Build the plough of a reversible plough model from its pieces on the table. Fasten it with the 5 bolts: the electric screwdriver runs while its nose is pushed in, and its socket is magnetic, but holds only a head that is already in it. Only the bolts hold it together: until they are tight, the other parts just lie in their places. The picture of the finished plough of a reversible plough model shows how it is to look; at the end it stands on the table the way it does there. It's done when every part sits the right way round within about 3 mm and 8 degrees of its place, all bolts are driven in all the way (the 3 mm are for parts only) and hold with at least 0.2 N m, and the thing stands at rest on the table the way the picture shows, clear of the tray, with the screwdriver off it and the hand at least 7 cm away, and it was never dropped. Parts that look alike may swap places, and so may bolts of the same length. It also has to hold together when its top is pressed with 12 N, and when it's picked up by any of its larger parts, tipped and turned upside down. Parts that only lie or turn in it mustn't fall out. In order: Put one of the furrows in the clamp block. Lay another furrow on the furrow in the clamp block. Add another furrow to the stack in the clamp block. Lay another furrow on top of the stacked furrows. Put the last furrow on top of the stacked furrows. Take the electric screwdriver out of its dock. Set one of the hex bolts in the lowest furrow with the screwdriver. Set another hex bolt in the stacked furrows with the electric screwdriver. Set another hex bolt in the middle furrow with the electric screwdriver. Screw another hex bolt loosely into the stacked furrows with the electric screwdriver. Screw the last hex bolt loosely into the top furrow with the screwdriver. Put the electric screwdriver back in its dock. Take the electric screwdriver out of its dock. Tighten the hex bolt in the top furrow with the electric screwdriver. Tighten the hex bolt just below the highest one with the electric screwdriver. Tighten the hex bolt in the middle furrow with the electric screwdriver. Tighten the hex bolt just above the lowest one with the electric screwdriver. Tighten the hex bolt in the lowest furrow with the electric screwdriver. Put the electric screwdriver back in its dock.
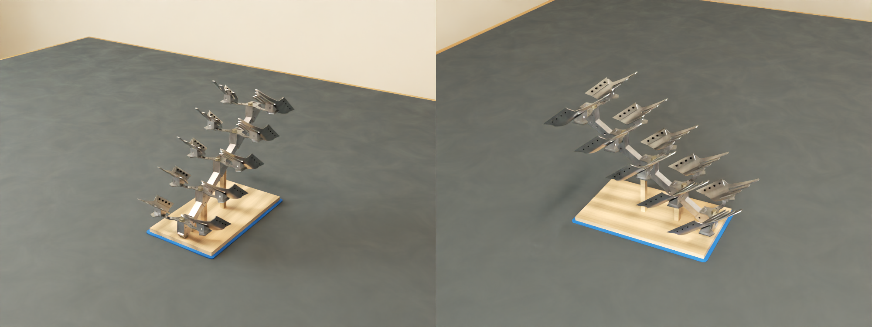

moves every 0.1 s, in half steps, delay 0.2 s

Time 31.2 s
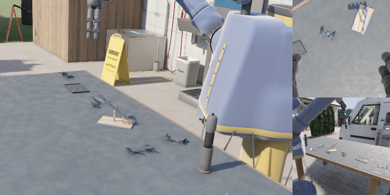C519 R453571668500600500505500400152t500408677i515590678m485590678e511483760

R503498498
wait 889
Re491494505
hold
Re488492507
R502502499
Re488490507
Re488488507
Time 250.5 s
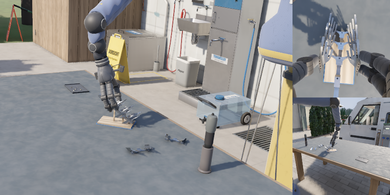C519 R482642637537593497482504402077t500445677i515543677m485546678e505503716

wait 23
Rt500514499i500491499m500490499
Rt500502500i500498500m500498500
Rt500499500i500501500m500501500
Rt500498500i500502500m500502500
Rt500497500i500504500m500503500
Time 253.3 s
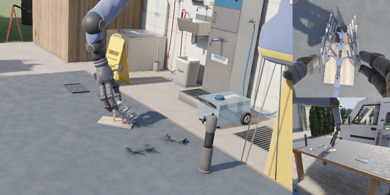C519 R482643637538592496482504402079t500444676i515543678m485546678e505504715

Rt500494500i500509500m500509500
Rt500489500i500517500m500515500
Rt500493500i500515500m500512500
Rt500499500m500507500
hold
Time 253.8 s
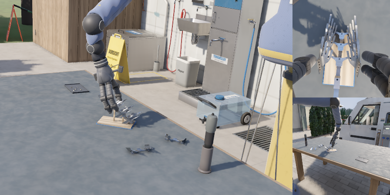C519 R483643637538592496482504402100t500435677i515556678m485558678e505504715

hold
hold
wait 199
R502484499
R500466500
R498450501e501482506
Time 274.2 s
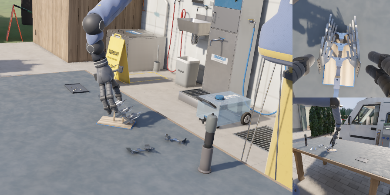C519 R483642637538592496482504402104t500435677i515562678m485562678e505504716

R498440501
R504428491501502502500
R510422478503506501500
R525444452507516503500
R540476422510528508500e488494472
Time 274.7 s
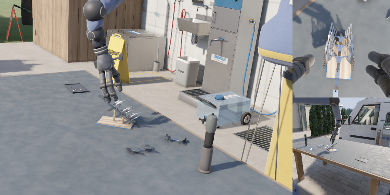C519 R483624634536593496478504403104t500435677i515562678m485562678e507498721

R548496406511534510500
R549498400509536511500
R550498405509536511500
R549494407506536510500e481502449
R551496406504536511500
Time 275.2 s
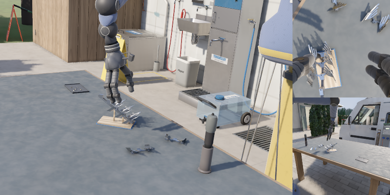C519 R493623611526596496450510414104t500435677i515562678m485562678e502498710

R553498405504536511500
R553498405503536510500e481508430
R550500405503536510500
R546522414502534511500e483516422
R539548430501528509500
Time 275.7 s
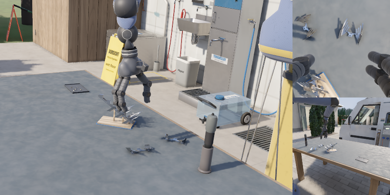C519 R507624582514599494421507439104t500435677i515562678m485562678e496499690

R525556452499518505500
R513560478499508503500
R505554497498504501500e499526487
R504536502
R503514501
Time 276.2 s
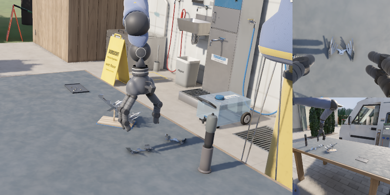C519 R511639573509599493414505449104t500435677i515562678m485562678e494507677

hold
R504500500
hold
hold
hold
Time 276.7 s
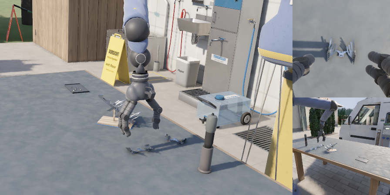C519 R511641573509599492414504449104t500435677i515562678m485562678e494509677

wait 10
R503504501
R503516501
R504530502
R503544501
R502546503
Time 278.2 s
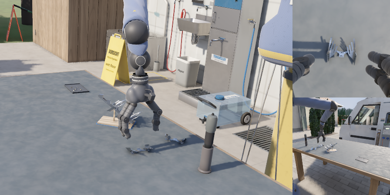C519 R512645573509599492414504449104t500435677i515562678m485562678e494511676

R502540503e502518492
R503532501
R504526500499500503500
R503522501
R503520501
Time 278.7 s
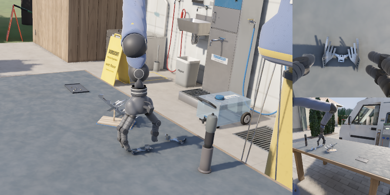C519 R512656573509599492414504449104t500435677i515562678m485562678e495516673

R503514501
hold
hold
Rt500504500i500498500m500499500
Rt500513500i500490500m500490500
Rt500514500i500487500m500487500
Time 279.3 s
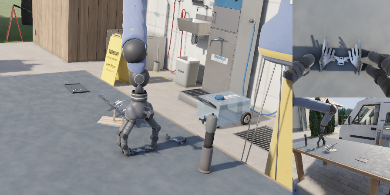C519 R512660573508599492414503449104t500436677i515562678m485562678e495518673

Rt500509500i500487500m500487500
Rt500504500i500495500m500495500
Rt500491500i500495500m500500501
Rt500497500i500497500m500496500
Rt500506499i500491499m500490499
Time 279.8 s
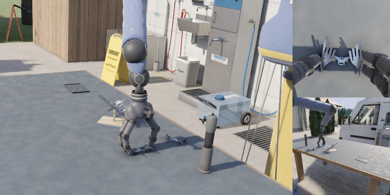C519 R512660573508599492414503449080t500447677i515549678m485552678e495518673

Rt500520498i500484498m500482498
Rt500520498i500484498m500483498
Rt500522498i500483498m500482498
hold
R503496501
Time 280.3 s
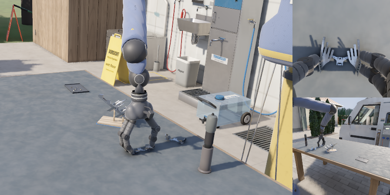C519 R512660573508599492414503449077t500446676i515544678m485547678e495518673

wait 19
R502490499
R502476499
R503462501
R503452501
R503440501e498470513
R502424499
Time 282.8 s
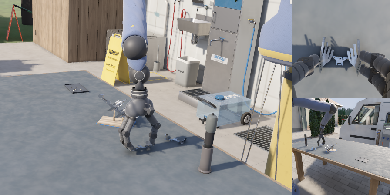C519 R512653574508599492414503449077t500446676i515544678m485547678e495515675

R498410501
R498404508501498497500e499456526
R490408522501492497500
R475422543500484496500
R463444562500476493500
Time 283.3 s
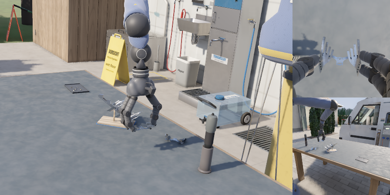C519 R510630576509599492415503447077t500446676i515544678m485547678e495503683

R453472577499470491500
R448492585498468492500e518488569
R448496588497468490500
R449496587497468490500
R451500586498470492500
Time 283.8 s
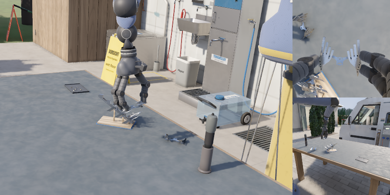C519 R499622594517598493431507428077t500446676i515544678m485547678e500498702

R450496584496470493500
R451498586495468491500
R451498586493468492500
R449498587493470492500
R452500583493470492500
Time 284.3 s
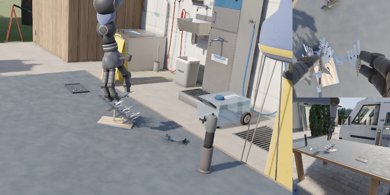C519 R484623621529596494459507409077t500446676i515544678m485547678e505498715

R457504575493472492500e500496504
R465516558494478494500
R478530537498486497500
R491538520
R497534507500498500500
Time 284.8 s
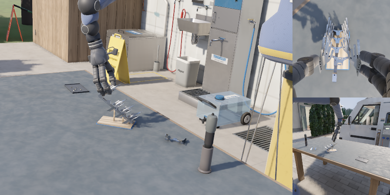C519 R473626638536593495480502402077t500446676i515544678m485547678e506498718

R501520502
R504506500501500502500
hold
hold
R503496501
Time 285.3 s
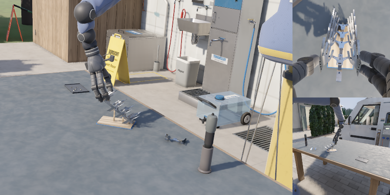C519 R472633640537593496481503402076t500446676i515544678m485547678e505500716

hold
hold
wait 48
R504498500499500503500
R507500496501500506500
R507500496501500509500
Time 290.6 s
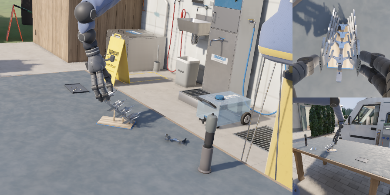C519 R472633640536593496481503402076t500446676i515544678m485547678e505500717

R510502497501498509500
R509506499500500507500
R506508499500500504500
R504506500
hold
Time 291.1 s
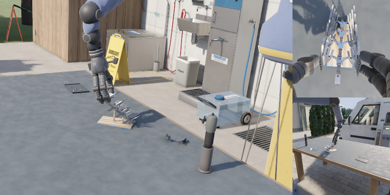C519 R474635639530595497482502402076t500446676i515544678m485547678e506500719

R503500501
hold
Ri500484497
hold
R503498501
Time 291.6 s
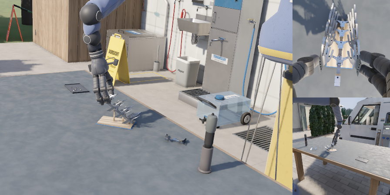C519 R474636639530595497482502402076t500446676i515544678m485547678e506501718

R504498502
hold
R504498502
hold
R504498502
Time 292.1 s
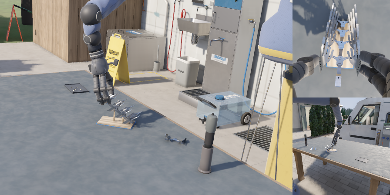C519 R474636640530595497482502402076t500446676i515543678m485547678e506501719

hold
R503498501
R504498500
R503498498499500498500
R503498498500500496500
R504498500500500496500
R503500498499500494500
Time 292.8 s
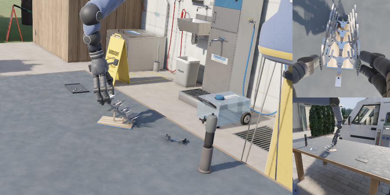C519 R474636639532595496482502402076t500446677i515544678m485547678e506501718

R503500498499500494500
R503500498499500494500
hold
R503498501499500498500
R504498500499500498500
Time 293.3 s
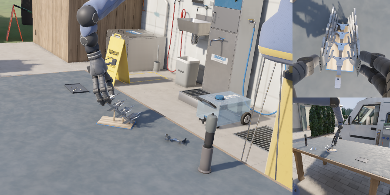C519 R474636639536593496482502402076t500446677i515543678m485547678e505501716

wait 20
Rt500513499i500490499m500489499
Rt500502500i500498500m500498500
Rt500499500i500501500m500501500
Rt500498500i500503500m500503500
Rt500497500i500504500m500504500
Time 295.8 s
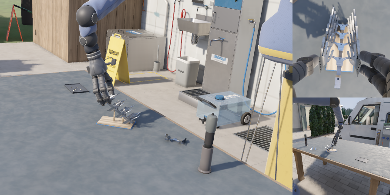C519 R474636639537593495482502402079t500444676i515544678m485548678e505501716

Rt500495500i500509500m500508500
Rt500489500i500516500m500513500
Rt500493500
Rt500498500
hold
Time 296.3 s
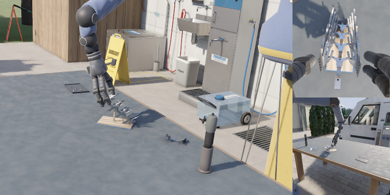C519 R474637639537593495482502402102t500435677i515559678m485560678e505502716

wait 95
R500490500
R498476501
R498458501
R498442501
R503440498498494501500
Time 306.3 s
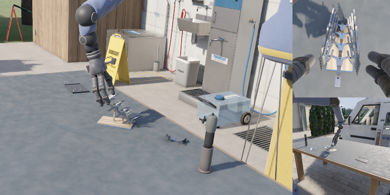C519 R473632639537593495482502402104t500436677i515562678m485562678e505500717

R515448493492478502500
R528462488486462504500e503484510
R537480484481448507500
R542486481475436508500
R542490481475436508500
